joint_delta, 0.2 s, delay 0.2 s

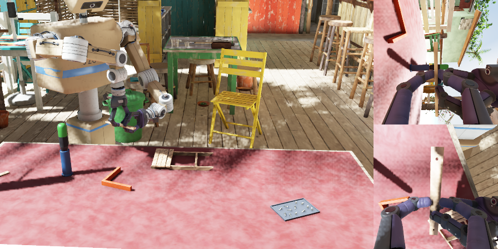R joints 99 14 -109 106 -71 3 91, 348 -137 152, 1 0 -100, 0 100 0, 12, tips 0 -15 130, 0 13 130. L joints 35 -5 -30 40 -65 19 170, 375 -134 156, 0 -100 0, 0 0 100, 0, tips 0 9 144, 0 -8 143. Torso joints 535. Base. Camera 1516 -1360 828, -51 77 -37, 83 55 0

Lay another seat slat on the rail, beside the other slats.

R498500499498501499498513t500492500i500508500 L500500500500500500500500t500483492i500525486 B500500500
